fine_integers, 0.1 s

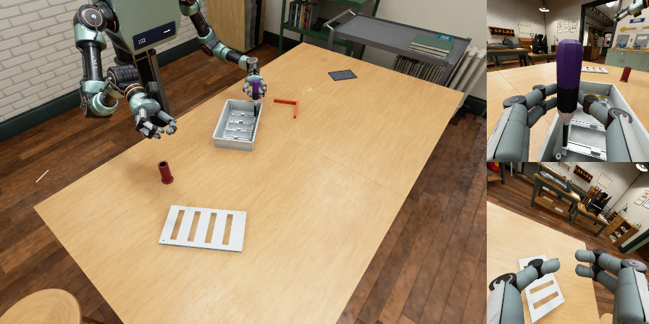R 700 -400 364, 92 -14 -36, 6 -87 49, 20, tips 0 -19 129, 12 18 131, -12 18 131. L 546 197 139, 67 -74 -10, -74 -67 -2, 24, tips 0 20 146, 12 -21 146, -12 -21 146. Base. Camera 1258 -710 877, -45 52 -72, 76 65 -1
70017,-40007,36441,22651,4573,14915,1952,0,-1908,12902,1152,1757,13078,-1152,1751,13080,54634,19665,13913,18176,-8260,16618,2424,0,2023,14552,1151,-2121,14614,-1152,-2101,14588,0,0,0

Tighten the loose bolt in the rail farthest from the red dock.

70073,-39986,36401,22670,4568,14913,1947,0,-1842,12901,1151,1725,13073,-1152,1721,13075,54621,19759,13215,18206,-8253,16582,952,0,-280,13554,1151,-324,13924,-1151,-279,13968,0,0,0
